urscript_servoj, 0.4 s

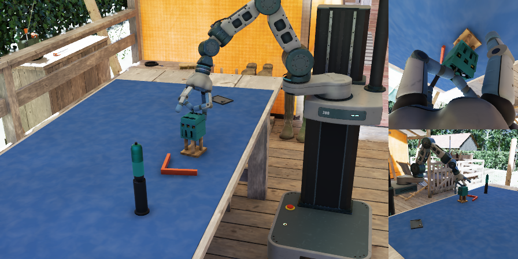R joints 61 10 21 113 -27 26 -130, 404 -502 156, 46 -13 -88, 26 96 0, 3, tips 0 -10 128, 97 0 156, 0 11 129, -97 0 156. Torso joints 572. Base. Camera 1994 89 823, -86 -32 -40, -33 94 -3
servoj([1.0689, 0.1788, 0.3719, 1.9774, -0.4628, 0.4498, -2.2774])
rq_move(250)
set_thumb([0.000, -0.010, 0.128])
set_index([0.097, 0.000, 0.156])
set_middle([0.000, 0.011, 0.129])
set_ring([-0.097, 0.000, 0.156])
set_torso([0.572])
set_base([0.000, 0.000, 0.0000])

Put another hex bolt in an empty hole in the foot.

servoj([1.0716, 0.1799, 0.3709, 1.9791, -0.4639, 0.4508, -2.2805])
rq_move(255)
set_thumb([0.000, -0.006, 0.125])
set_index([0.098, 0.000, 0.156])
set_middle([0.000, 0.005, 0.123])
set_ring([-0.098, 0.000, 0.155])
set_base([0.000, 0.000, 0.0002])
